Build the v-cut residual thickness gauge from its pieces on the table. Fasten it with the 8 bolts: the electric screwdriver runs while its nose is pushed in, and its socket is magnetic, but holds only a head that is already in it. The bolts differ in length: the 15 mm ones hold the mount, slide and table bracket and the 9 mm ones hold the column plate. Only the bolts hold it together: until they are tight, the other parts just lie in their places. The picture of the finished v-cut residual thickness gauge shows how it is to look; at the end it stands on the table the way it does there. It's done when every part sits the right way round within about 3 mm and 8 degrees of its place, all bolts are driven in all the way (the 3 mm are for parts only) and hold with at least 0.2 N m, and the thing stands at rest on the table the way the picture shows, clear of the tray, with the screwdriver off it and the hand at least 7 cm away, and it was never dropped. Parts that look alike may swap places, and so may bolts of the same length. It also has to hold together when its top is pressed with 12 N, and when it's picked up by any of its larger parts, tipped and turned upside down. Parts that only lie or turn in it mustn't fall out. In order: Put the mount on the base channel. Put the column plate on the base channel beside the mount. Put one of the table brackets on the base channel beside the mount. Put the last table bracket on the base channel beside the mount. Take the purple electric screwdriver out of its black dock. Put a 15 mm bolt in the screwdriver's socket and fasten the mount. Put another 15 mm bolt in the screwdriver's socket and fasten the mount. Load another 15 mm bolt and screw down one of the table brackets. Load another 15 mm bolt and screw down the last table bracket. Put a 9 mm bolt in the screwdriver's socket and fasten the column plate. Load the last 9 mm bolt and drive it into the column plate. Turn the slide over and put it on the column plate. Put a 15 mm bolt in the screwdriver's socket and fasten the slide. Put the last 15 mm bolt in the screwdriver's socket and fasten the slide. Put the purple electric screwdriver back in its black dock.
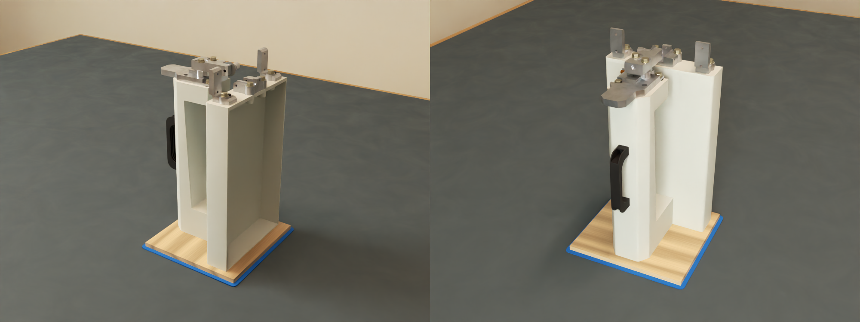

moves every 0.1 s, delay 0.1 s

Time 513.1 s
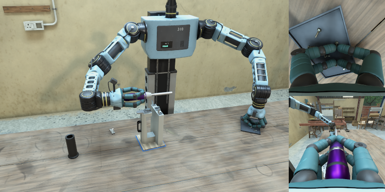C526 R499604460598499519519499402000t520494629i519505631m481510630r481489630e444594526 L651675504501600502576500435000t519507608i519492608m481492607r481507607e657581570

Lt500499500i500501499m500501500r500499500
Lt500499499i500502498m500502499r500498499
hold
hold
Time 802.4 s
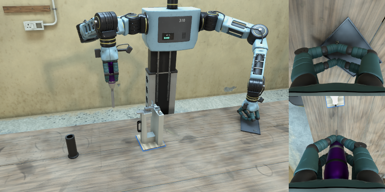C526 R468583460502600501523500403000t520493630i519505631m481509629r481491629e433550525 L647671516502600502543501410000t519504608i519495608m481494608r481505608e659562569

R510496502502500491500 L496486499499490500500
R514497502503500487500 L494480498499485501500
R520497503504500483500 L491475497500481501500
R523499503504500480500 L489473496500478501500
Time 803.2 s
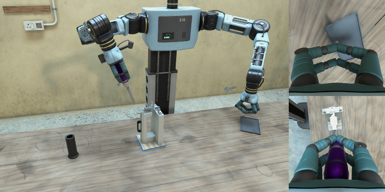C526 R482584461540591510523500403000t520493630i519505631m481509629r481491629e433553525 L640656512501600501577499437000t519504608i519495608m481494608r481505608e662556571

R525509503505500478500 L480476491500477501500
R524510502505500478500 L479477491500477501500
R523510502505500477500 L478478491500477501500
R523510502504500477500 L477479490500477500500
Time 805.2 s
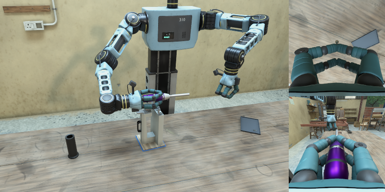C526 R519607464597496523523499403000t520493630i519505631m481508629r481491629e454587524 L600622492499600499575501566000t519504608i519495608m481494608r481505608e647546549

L474484488500477501500
L474484488500477501500
L475485488500477501500
L475485488499477500500
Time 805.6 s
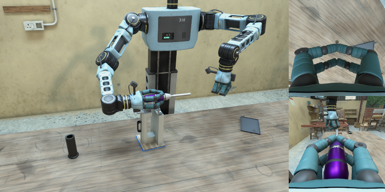C526 R520607464597496523523499403000t520493630i519505631m481508629r481491629e454588524 L593618488499600499557501582000t519504608i519495608m481494608r481505608e643545545

L475486489499477500500
L474486489500477500500
L474487489500477501500e476494486
L474487488500477501500
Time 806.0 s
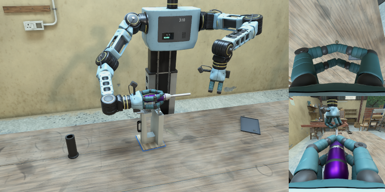C526 R520607464597496523523499403000t520493630i519505631m481508629r481491629e454588524 L583613483499600499529501596000t519504608i519495608m481494608r481505608e634543539

L474487488499477501500
L473488488499477501500
L473489488499477501500
L474491488500478501500
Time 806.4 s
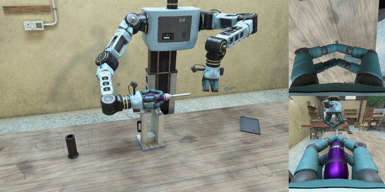C526 R520607464597496523523499403000t520493630i519505631m481508629r481491629e454588525 L573609479499600498502502600000t519504608i519495608m481494608r481505608e625542534

L477494489500480501500
L480496492500483500500
L486498495499487500500
L491498497499492500500
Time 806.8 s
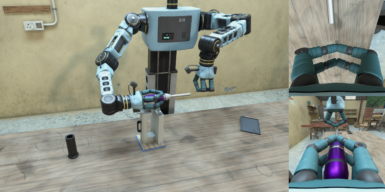C526 R519607464597496523523499403000t520493630i519505631m481508629r481491629e454588525 L565607475499600499480501598000t519504608i519495608m481494608r481505608e617542532

hold
hold
hold
hold
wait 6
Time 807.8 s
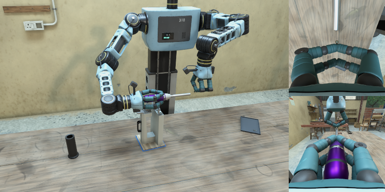C526 R520607464597496523523499403000t520493630i519505631m481508629r481491629e454588525 L564607474499600498477501597000t519504608i519495608m481494608r481505608e616542531

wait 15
R502498502
R504497503
R505496503
R506495504
R507494504
R508494504
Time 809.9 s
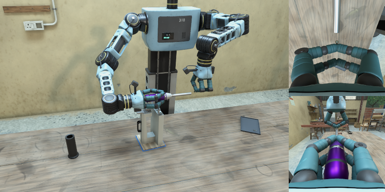C526 R521607464597496523523499403000t520493630i519505631m481508629r481491629e453588525 L564607474499600498477501597000t519504608i519495608m481494608r481505608e616542531

R507494504
R506495504
hold
R502498502
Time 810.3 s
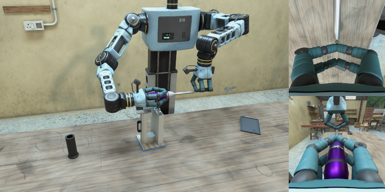C526 R523605465597496523523499403000t520493630i519505631m481508629r481491629e453588526 L564607474499600498477501597000t519504608i519495608m481494608r481505608e616542531

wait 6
R502498502
R503498502
R504498503
R505499504
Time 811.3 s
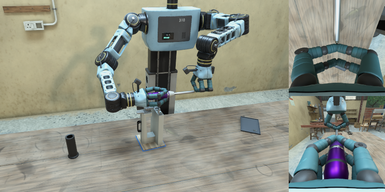C526 R524605465597496523523499403000t520493630i519505631m481508629r481491629e453589526 L564607474499600498477501597000t519504608i519495608m481494608r481505608e616542531

R506499504
R508499504
R508498504
R508498503
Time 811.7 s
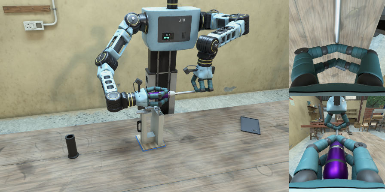C526 R525605466597496523523499403000t520493630i519505631m481508629r481491629e453589526 L565607474499600498477501597000t519505609i519495608m481494608r481505608e616542531

R507498503
R507498503
hold
hold
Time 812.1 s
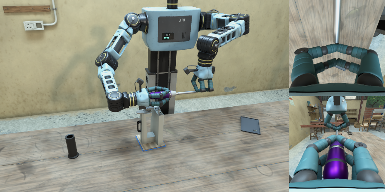C526 R526605466597496523523499403000t520493630i519505631m481508629r481492629e453589526 L565607474499600498477501597000t519505609i519495608m481494608r481505608e616542532

hold
R502498503 Lt500494495i500509492m500509493r500491493
R500498502
R499498502 Li500510492
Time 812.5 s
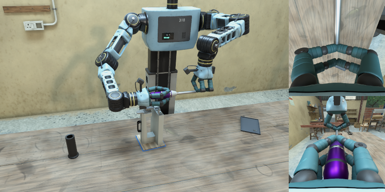C526 R526605466597496523523499403000t520493630i519505631m481508629r481492629e453589526 L565607474499600498477501597000t519504608i519495608m481494608r481505608e616542531

Lm500510492r500490492
R501499502
Lt500493494i500510491
Li500511491
Lr500489491
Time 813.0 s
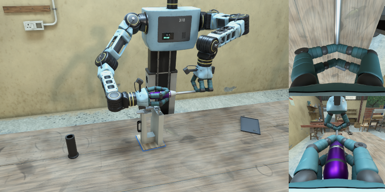C526 R525605466597496523523499403000t520493630i519505631m481508629r481492629e453589526 L565607474499600498477501597000t519504608i519495608m481495608r481505608e616542531

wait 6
Lt500495496i500507494m500507494r500493494
Lt500499499i500502499m500502499r500498499
Lt500502500i500498500m500498500r500502500
Lt500504500i500496500m500496500r500504500
Lt500505500i500495500r500504499
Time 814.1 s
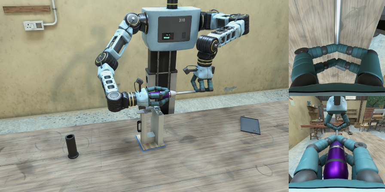C526 R525605466597496523523499403000t520493630i519505631m481508629r481492629e453589526 L565607474499600498477501597000t519505608i519495608m481493609r481507609e616542531

hold
hold
Lt500502500
Lt500501500i500499500
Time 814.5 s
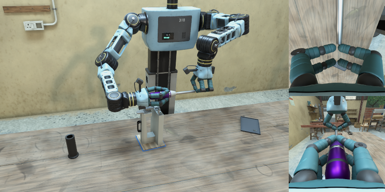C526 R525605466597496523523499403000t520493630i519505631m481508629r481492629e453589526 L565607474499600498477501597003t519510608i519490609m481490608r481510608e616542531

R500498501
R498498501
R495498500
R492497500500500501500 L501500502500499500500m500499500r500500501
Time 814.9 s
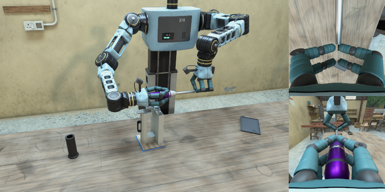C526 R525605466597496523523499403000t520493630i519505631m481508629r481492629e453589526 L564607474499600498477501597005t519510608i519490609m481490608r481510608e616542531

R490496499499500503500 Lr500501501
R490494500499500506500 L502500502i500499500
R491491500498500510500 L507500503500501500500m500499501
R493488501497500514500 L514501504500502500500t500501501
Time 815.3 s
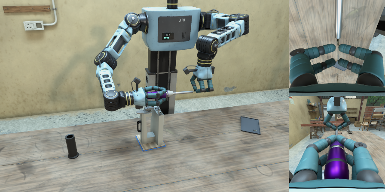C526 R521604465597500523523500403000t520493630i519505631m481508629r481492629e450587526 L565607474499600498476501597005t519510608i519489609m481489608r481511608e616542531

R495484501496500518500 L526504506500504500500e519499506
R496483502495500520500 L537508508500505500500
R496483503495500522500 L547513510500506500500
R495483503495500522500 L553517512500506500500
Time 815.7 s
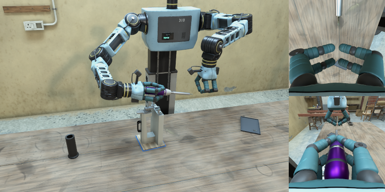C526 R520601465596519523523500403000t520493630i519505631m481508629r481492629e445582526 L571608476499600498480502598006t519511609i519489609m481489609r481511609e622542533

R494484503495500522500 L556522512500507501500e537508518
R494484503495500521500e491475495 L556525512500507500500
R494484503495500521500 L556527511500508500500e531510519
R493483503495500521500 L556528511500508500500
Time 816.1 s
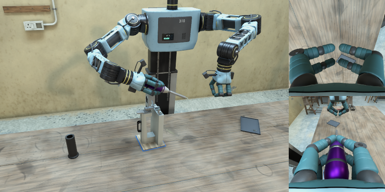C526 R517596465586547520523500403000t520493630i519505631m481508629r481492629e439572525 L592617479498600498489502599006t519511609i519489609m481489609r481511609e638544541

R493485504495500522500 L555531511501507500500
R493484504495500522500 L553531511500507500500
R494485504495500522500 L552532510500507500500
R493486505495500521500 L551532510500508500500e515512515
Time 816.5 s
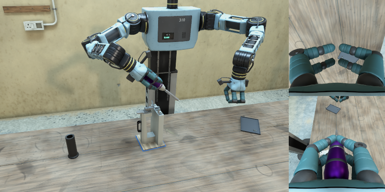C526 R514591466571569517523500403000t520493630i519505631m481508629r481492629e438565523 L611627483498600499498501600006t519511609i519489609m481489609r481511609e647550549

R493485505495500521500 L551532510500508499500
R492486505495500522500 L550533511500507499500
R493486504496500522500 L549535511499507500500
R493488504496500522500 L548538512500507500500
